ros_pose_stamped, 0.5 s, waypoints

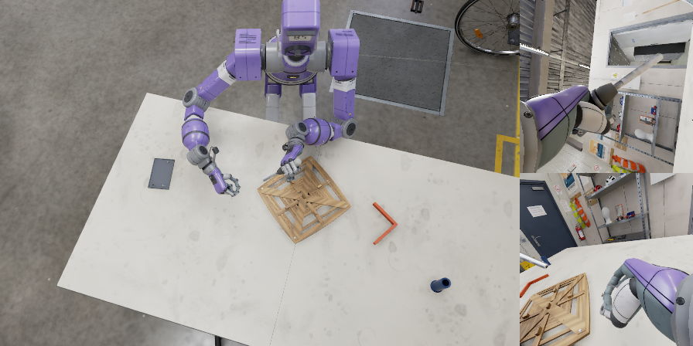R 545 -233 104, 0 79 -62, 100 2 2, 0, tips 18 41 106, 19 54 107, 6 45 63, -10 43 56. L 584 -5 264, 90 35 -26, -42 62 -66, 0, tips 35 -64 102, 20 -39 67, 6 -38 66, -9 -35 60. Base. Camera 1170 -88 1689, -40 -4 -92, -1 100 -3
right_pose: {position: {x: 0.5453, y: -0.2326, z: 0.1036}, orientation: {x: -0.626, y: -0.645, z: -0.313, w: 0.306}}
right_gripper: {position: 0.0000}
right_thumb: {thumb_x: 0.0178, thumb_y: 0.0411, thumb_z: 0.1058}
right_index: {index_x: 0.0193, index_y: 0.0535, index_z: 0.1075}
right_middle: {middle_x: 0.0063, middle_y: 0.0449, middle_z: 0.0626}
right_ring: {ring_x: -0.0100, ring_y: 0.0431, ring_z: 0.0559}
left_pose: {position: {x: 0.5838, y: -0.0046, z: 0.2637}, orientation: {x: -0.421, y: 0.671, z: -0.117, w: 0.599}}
left_gripper: {position: 0.0000}
left_thumb: {thumb_x: 0.0350, thumb_y: -0.0643, thumb_z: 0.1022}
left_index: {index_x: 0.0201, index_y: -0.0385, index_z: 0.0666}
left_middle: {middle_x: 0.0056, middle_y: -0.0376, middle_z: 0.0663}
left_ring: {ring_x: -0.0093, ring_y: -0.0351, ring_z: 0.0603}
base: {forward: 0.0000, left: 0.0000, turn_left: 0.000}

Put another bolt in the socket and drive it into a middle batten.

right_pose: {position: {x: 0.5600, y: -0.1992, z: 0.1121}, orientation: {x: -0.572, y: -0.679, z: -0.298, w: 0.351}}
right_thumb: {thumb_x: 0.0177, thumb_y: 0.0447, thumb_z: 0.1044}
right_index: {index_x: 0.0199, index_y: 0.0498, index_z: 0.1052}
right_middle: {middle_x: 0.0063, middle_y: 0.0449, middle_z: 0.0630}
right_ring: {ring_x: -0.0099, ring_y: 0.0432, ring_z: 0.0560}
left_pose: {position: {x: 0.5837, y: -0.0045, z: 0.2637}, orientation: {x: -0.421, y: 0.673, z: -0.117, w: 0.597}}
left_thumb: {thumb_x: 0.0340, thumb_y: -0.0643, thumb_z: 0.1023}
left_index: {index_x: 0.0202, index_y: -0.0466, index_z: 0.0566}
left_middle: {middle_x: 0.0046, middle_y: -0.0456, middle_z: 0.0603}
left_ring: {ring_x: -0.0106, ring_y: -0.0426, ring_z: 0.0537}
base: {forward: 0.0001, left: 0.0001, turn_left: 0.000}
